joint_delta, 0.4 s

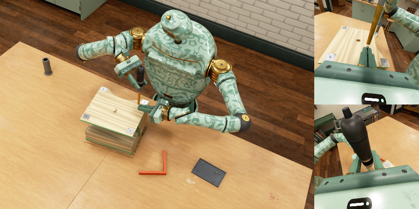R joints 108 33 -50 108 -106 78 -14, 522 -6 405, 30 84 -46, 94 -33 1, 31. L joints 96 45 -72 110 -64 43 -53, 520 1 253, 3 -96 -28, -100 -3 0, 2. Torso joints 175. Camera 1436 442 1442, -61 -24 -75, -45 89 8

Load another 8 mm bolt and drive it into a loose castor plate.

R500500501500500500500491 L502496498499496497506498
